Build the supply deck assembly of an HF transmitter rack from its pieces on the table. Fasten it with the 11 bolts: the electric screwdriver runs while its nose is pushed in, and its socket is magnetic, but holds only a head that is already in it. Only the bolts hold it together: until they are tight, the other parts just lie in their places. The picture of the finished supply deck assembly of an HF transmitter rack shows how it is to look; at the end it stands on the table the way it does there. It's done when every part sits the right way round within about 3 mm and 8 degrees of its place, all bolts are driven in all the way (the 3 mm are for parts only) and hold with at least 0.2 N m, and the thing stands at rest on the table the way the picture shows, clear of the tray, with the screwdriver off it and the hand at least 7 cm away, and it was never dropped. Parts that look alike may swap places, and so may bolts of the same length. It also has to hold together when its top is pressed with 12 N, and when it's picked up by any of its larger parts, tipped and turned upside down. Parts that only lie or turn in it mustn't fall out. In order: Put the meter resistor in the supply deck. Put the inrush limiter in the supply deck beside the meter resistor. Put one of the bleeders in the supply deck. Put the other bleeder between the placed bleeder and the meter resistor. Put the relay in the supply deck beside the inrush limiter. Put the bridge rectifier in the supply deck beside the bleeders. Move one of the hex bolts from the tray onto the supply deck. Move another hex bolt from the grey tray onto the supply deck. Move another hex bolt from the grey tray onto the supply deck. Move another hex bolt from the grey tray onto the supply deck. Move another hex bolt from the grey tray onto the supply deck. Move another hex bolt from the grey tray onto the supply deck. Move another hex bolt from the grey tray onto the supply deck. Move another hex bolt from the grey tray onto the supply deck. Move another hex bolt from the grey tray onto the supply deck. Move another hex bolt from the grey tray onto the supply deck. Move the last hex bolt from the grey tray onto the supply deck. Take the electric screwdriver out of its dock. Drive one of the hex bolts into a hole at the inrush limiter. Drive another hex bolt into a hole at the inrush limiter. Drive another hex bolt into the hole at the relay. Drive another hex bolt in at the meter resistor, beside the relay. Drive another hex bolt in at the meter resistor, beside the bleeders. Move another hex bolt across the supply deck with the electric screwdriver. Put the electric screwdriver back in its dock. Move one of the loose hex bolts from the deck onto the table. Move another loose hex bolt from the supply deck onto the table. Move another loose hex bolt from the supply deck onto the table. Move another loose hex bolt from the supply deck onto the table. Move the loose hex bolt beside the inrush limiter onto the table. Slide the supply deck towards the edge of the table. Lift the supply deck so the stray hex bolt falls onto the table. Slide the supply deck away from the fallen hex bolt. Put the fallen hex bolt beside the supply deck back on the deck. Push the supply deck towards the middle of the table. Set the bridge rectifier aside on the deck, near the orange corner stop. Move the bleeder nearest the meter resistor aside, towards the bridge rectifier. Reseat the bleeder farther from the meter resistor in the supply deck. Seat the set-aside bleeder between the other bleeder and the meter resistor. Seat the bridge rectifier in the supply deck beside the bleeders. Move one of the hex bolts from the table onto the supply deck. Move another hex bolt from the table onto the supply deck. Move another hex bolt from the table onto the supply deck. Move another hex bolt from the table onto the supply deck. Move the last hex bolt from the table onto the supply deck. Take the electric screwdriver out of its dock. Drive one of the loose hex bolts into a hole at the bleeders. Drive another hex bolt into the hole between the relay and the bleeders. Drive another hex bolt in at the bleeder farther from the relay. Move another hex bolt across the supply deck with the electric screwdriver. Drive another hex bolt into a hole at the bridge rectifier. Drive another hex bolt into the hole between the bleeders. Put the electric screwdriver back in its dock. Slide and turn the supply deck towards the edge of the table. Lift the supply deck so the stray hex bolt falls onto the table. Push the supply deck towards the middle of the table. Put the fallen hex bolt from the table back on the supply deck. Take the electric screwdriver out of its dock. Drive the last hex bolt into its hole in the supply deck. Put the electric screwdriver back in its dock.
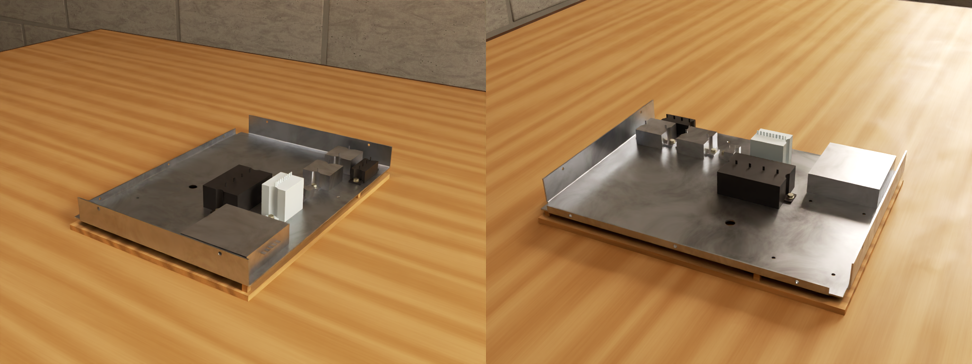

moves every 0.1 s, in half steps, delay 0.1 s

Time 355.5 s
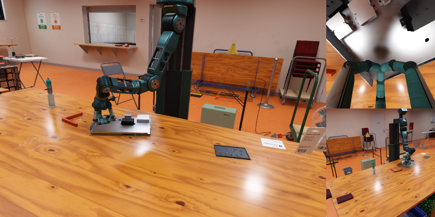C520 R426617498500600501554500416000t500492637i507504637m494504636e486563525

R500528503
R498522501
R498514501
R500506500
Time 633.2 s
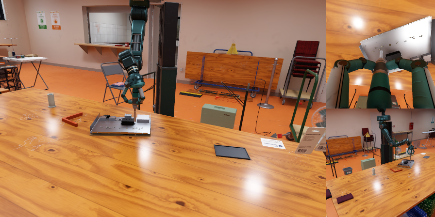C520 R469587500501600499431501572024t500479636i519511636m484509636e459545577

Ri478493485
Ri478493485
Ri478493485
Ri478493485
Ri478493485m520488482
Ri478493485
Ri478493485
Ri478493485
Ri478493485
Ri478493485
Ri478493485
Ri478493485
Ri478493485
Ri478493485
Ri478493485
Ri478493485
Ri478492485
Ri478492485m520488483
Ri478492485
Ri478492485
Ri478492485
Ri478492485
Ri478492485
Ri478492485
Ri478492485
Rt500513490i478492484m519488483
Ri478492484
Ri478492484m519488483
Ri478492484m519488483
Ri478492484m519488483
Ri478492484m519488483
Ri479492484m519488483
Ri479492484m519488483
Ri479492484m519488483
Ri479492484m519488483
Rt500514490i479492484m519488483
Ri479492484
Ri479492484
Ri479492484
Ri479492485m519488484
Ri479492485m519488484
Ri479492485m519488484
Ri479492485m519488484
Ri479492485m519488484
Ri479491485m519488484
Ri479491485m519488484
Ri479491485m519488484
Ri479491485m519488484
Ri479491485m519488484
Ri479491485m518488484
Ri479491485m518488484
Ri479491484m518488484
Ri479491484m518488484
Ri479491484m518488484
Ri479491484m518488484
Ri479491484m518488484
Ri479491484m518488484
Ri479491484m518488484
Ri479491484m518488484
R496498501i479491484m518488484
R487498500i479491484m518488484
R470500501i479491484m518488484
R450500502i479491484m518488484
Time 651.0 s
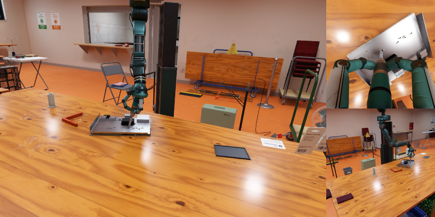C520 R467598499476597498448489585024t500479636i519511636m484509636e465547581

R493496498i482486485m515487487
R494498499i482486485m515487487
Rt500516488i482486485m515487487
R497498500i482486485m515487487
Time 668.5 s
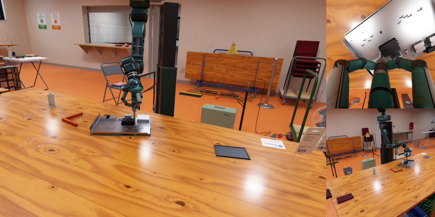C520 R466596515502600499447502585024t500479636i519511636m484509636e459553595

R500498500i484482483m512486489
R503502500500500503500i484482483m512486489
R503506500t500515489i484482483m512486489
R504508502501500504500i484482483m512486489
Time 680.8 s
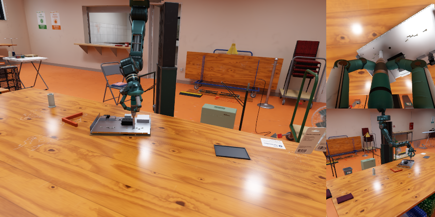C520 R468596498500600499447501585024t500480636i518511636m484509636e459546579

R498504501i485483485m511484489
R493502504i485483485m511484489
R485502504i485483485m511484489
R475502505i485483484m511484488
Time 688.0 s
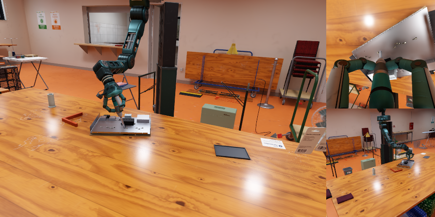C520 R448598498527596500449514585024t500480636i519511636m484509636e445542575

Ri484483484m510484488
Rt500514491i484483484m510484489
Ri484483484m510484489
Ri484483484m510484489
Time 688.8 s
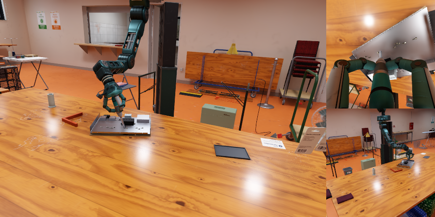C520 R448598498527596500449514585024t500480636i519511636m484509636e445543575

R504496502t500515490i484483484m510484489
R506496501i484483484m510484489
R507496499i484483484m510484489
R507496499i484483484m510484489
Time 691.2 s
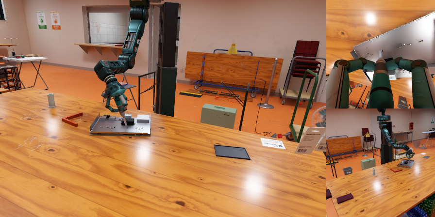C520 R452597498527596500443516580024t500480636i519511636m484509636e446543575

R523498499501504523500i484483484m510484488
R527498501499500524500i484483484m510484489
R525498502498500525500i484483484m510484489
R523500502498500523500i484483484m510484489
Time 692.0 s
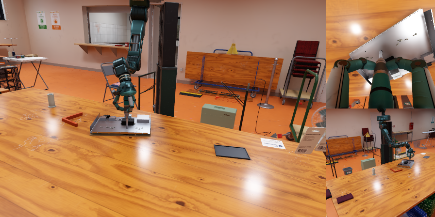C520 R459597498501600499447501585024t500480636i519511636m484509636e456546579

Ri484483484m510484488
Ri484483484m510484488
Ri484483484m510484488
Ri484483484m510484488
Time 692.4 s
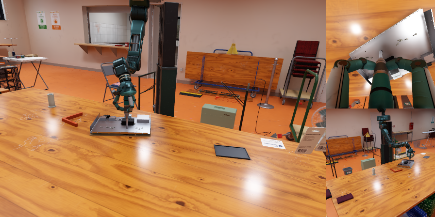C520 R459597498501600499447501585024t500480636i519511636m484509636e456546579

Ri484483484m510484488
R501498502i484483484m510484488
R503496500i484483484m510484488
R503488500501500502500i484483484m510484488
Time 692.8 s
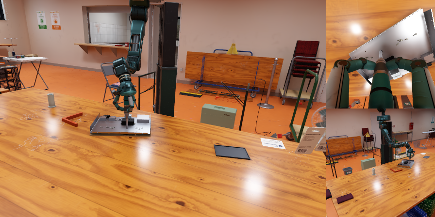C520 R459597499501600499447501585024t500480636i519511636m484509636e456546579

R503476500i484483484m510484488
R503460503i484483484m510484488
R502450506501500502500i484483484m510484489
R503448519i484483484m510484489
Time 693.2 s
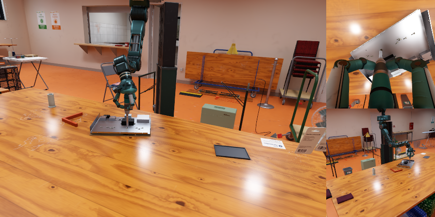C520 R459593499500600500447500585024t500480636i519511636m484509636e456546579

R504454536i484483484m510484489
R506468560i484483484m510484488
R506478579i484483484m510484489
R506494591i484483484m510484489
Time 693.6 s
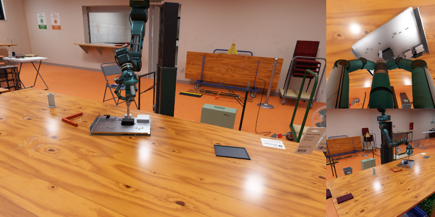C520 R460584506499600500447500585024t500480636i518511636m484509636e457548583

R504508590i484483484m510484488
R505516574i484483484m510484488
R505516550i484483484m510484489
R505516527i484483484m510484489
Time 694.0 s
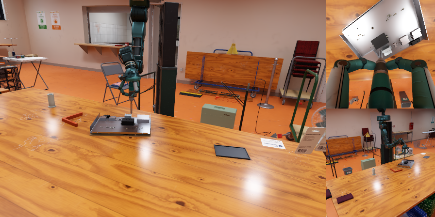C520 R461584524499600499447500585024t500480636i518511636m484509636e458554599

R502516512i484483484m510484489
Ri484483484m510484489
R500502500i484483484m510484489
Ri484483484m510484489
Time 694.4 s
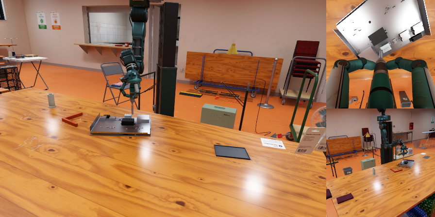C520 R462588527499600500447500585024t500480636i518511636m484509636e459555603

Ri484483484m510484488
R500500500498500501500i484483484m510484488
Ri484483484m510484489
Ri484483484m510484489
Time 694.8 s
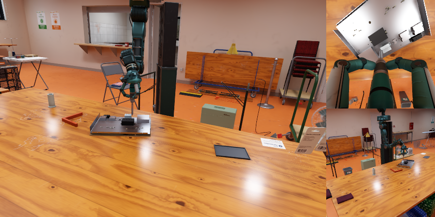C520 R462588527499600500447500585024t500480636i518511636m484509636e459555603

Ri484483484m510484489
Ri484483484m510484488
Ri484483484m510484488
R500500500i484483484m510484489
R500504503i484483484m510484489
R500510503i484483484m510484488
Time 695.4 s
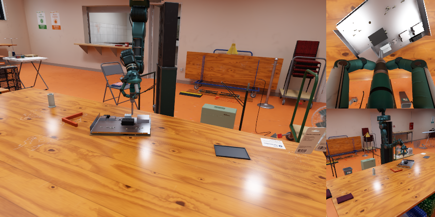C520 R462588527499600499447500585024t500480636i518511636m484509636e459555603

R500516503i484483484m510484488
R498520501i484483484m510484489
R498522501i484483484m510484489
R498518501i484483484m510484488
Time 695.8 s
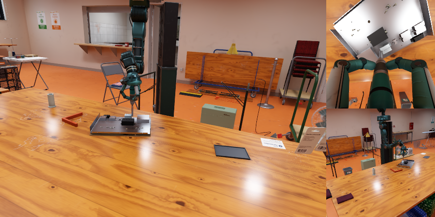C520 R462591528499600499447500585024t500480636i518511636m484509636e459555605

R500514500i484483484m510484488
R501508502i484483484m510484488
Ri484483484m510484489
Ri484483484m510484489
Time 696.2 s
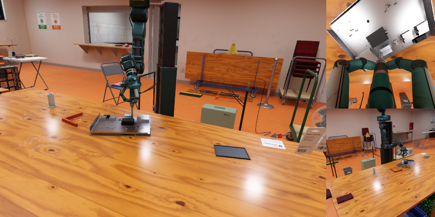C520 R462594528498600499447500585024t500480636i519511636m484509636e459555606

Rt500515491i484483484m510484489
Ri484483484m510484489
Ri484483484m510484489
Rt500514491i484483484m510484489
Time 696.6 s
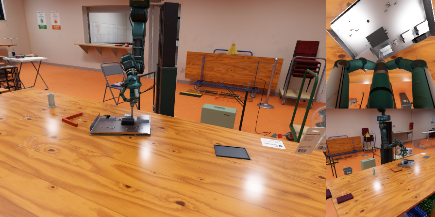C520 R462594528498600499447500585024t500480636i519511636m484509636e459555606

Ri484483484m510484489
Ri484483484m510484489
R500500500t500515490i484483484m510484488
Ri484483484m510484488
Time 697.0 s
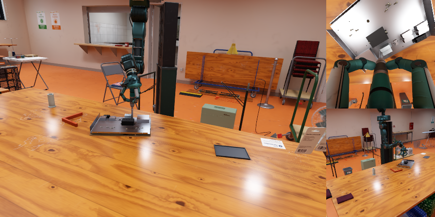C520 R462594528498600499447500585024t500480636i518511636m484509636e459556606

R497500500t500514491i484483484m510484489
Ri484483484m510484489
R497500500i484483484m510484489
R497500500i484483484m510484489
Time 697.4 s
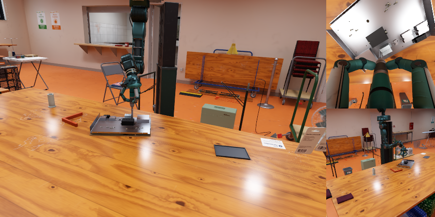C520 R461594528499600499447500585024t500480636i518511636m484509636e459555606

R497500500i484483484m510484489
R497500500i484483484m510484489
Ri484483484m510484489
R499502498i484483484m510484489
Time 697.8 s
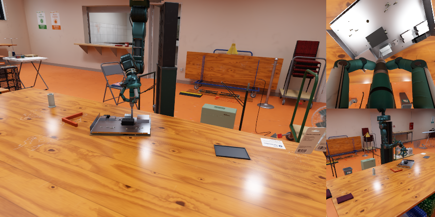C520 R461594528499600499447500585024t500480636i518511636m484509636e459555606

Ri484483484m510484489
Ri484483484m510484489
R500504500i484483484m510484489
Ri484483484m510484489
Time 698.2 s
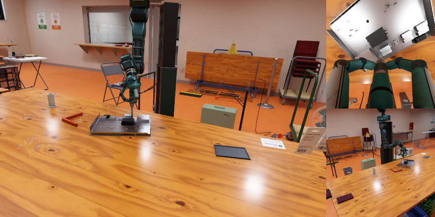C520 R461594528499600499447500585024t500480636i518511636m484510636e459555606

Rt500515491i484483484m510484489
Ri484483484m510484489
Rt500514491i484483484m510484489
Ri484483484m510484489
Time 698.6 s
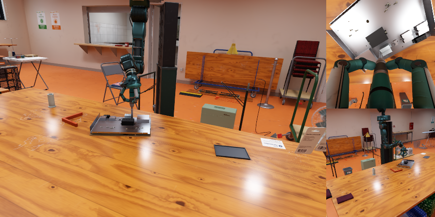C520 R461594528499600499447500585024t500480636i518511636m484510636e459555606

Ri484483484m510484489
Ri484483484m510484489
R500502500t500515491i484483484m510484489
R500500500i484483484m510484489
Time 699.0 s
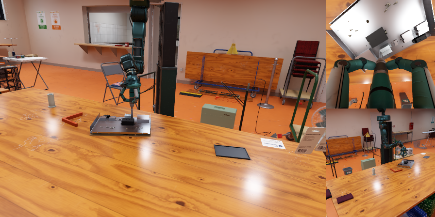C520 R461594528499600499447500585024t500480636i518511636m484510636e459555606

Ri484483484m510484489
R502498499i484483484m510484489
R503496500i484483484m510484489
Rt500515490i484483483m510484488
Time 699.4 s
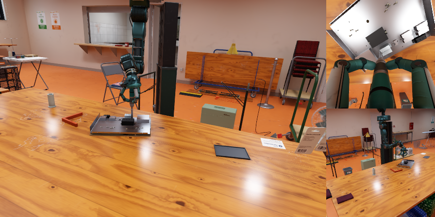C520 R461594528499600500447500585024t500480636i518511636m484509636e459555606

R503496500i484483484m510484489
Ri484483484m510484489
Ri484483484m510484489
Ri484483484m510484489
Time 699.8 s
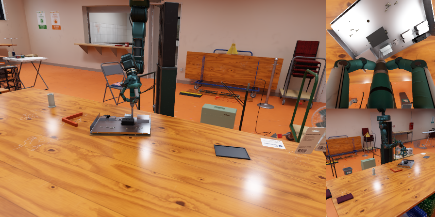C520 R462594528499600499447500585024t500480636i518511636m484509636e459555606

Ri484483484m510484489
Ri484483484m510484489
Ri484483484m510484489
R500498500i484483484m510484489
Ri484483484m510484489
Ri484483484m510484489
R500500500499500498500i484483484m510484489
R500502500i484483484m510484489
R500504500499500496500i484483484m510484489
Ri484483484m510484489
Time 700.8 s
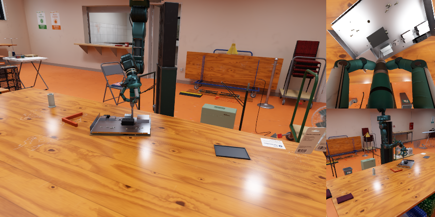C520 R462594527499600499447501585024t500480636i518511636m484509636e459555606

Ri484483484m510484489
Ri484483484m510484489
Ri484483484m510484489
Ri484483484m510484489
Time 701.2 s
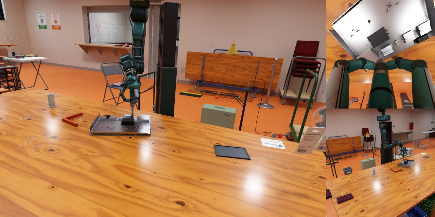C520 R462594527501600499447502585024t500480636i518511636m484509636e459555606

Ri484483484m510484489
Ri484483484m510484489
Ri484483484m510484489
Ri484483484m510484489
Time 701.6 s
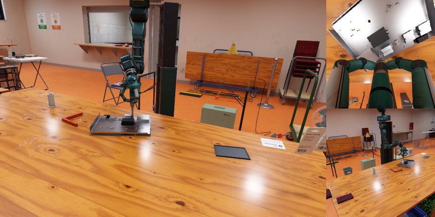C520 R462594527501600499447502585024t500480636i518511636m484509636e459555606

Ri484483484m510484489
R498500501i484483484m510484489
R496500501i484483484m510484489
R496500501i484483484m510484489
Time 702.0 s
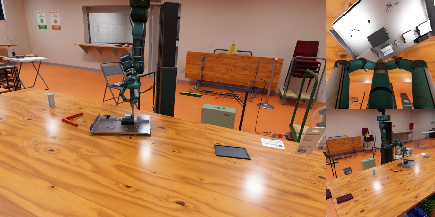C520 R462594527501600499447502585024t500480636i518511636m484509636e459555606

R496500501i484483484m510484489
R496500501i484483484m510484489
Ri484483484m510484489
R499502498i484483484m510484489
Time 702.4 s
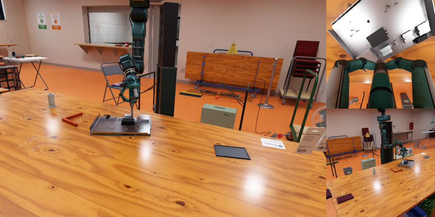C520 R461594528501600499447502585024t500480636i518511636m484510636e459556606

R499502498i484483484m510484489
Ri484483484m510484489
R502504499i484483484m510484489
Ri484483484m510484489
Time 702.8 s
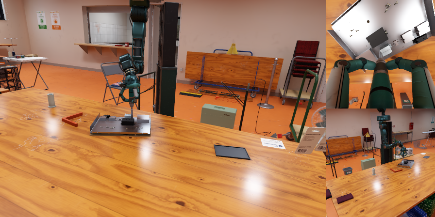C520 R461594528501600499447502585024t500480636i518511636m484510636e459555606

R504504499i484483484m510484489
Ri484483484m510484489
Ri484483484m510484489
Ri484483484m510484489
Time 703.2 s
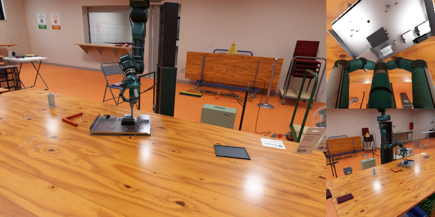C520 R461594527501600499447501585024t500480636i519511636m484510636e459555606

Ri484483484m510484489
Ri484483484m510484489
R500502500499500498500i484483484m510484489
Ri484483484m510484489
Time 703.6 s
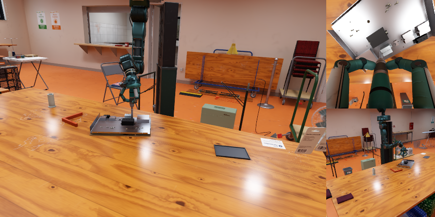C520 R461594527500600499447501585024t500480636i519511636m484510636e459555606

Ri484483484m510484489
R503500500i484483484m510484489
R504498499i484483484m510484489
R504496499i484483484m510484489
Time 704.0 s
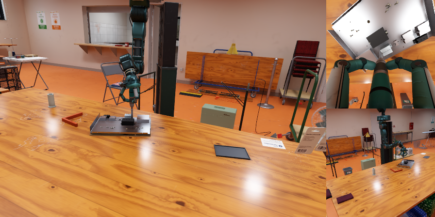C520 R461594528501600498447502585024t500480636i519511636m484510636e459556606

R503496500i484483484m510484489
R503494500i484483484m510484489
Ri484483484m510484489
Ri484483484m510484489
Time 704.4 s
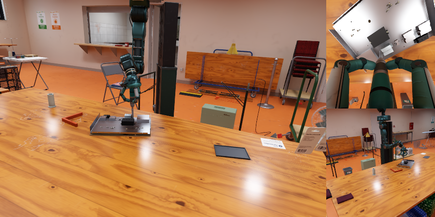C520 R462594527501600498447502585024t500480636i518511636m484510636e459556606

Ri484483484m510484489
Ri484483484m510484489
Ri484483484m510484489
Ri484483484m510484489
Ri484483484m510484489
Ri484483484m510484489
Ri484483484m510484489
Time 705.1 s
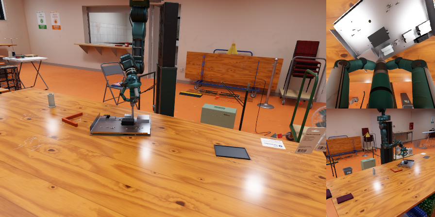C520 R462594527501600498447502585024t500480636i518511636m484510636e459556606

R500502503i484483484m510484489
R499504506i484483484m510484489
R497504505i484483484m510484489
R495502504i484483484m510484489
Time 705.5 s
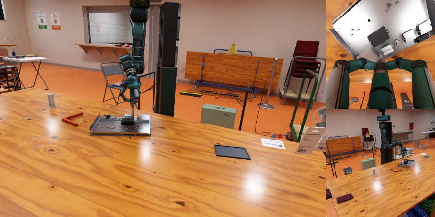C520 R462594528501600498447502585024t500480636i518511636m484510636e459556607

R497500503i484483484m510484489
Ri484483484m510484489
Ri484483484m510484489
Ri484483484m510484489
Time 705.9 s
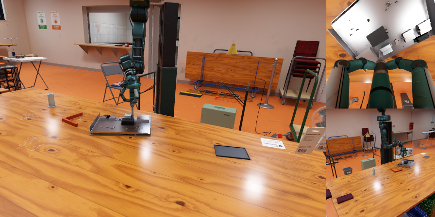C520 R462595528501600498447502585024t500480636i518511636m484510636e459556607

Ri484483484m510484489
Ri484483484m510484489
Ri484483484m510484489
R500500500i484483484m510484489
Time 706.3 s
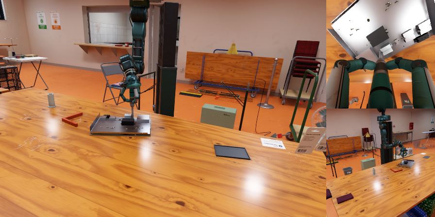C520 R462595528501600498447502585024t500480636i518511636m484510636e459556607

Ri484483484m510484489
Ri484483484m510484489
Ri484483484m510484489
Ri484483484m510484489
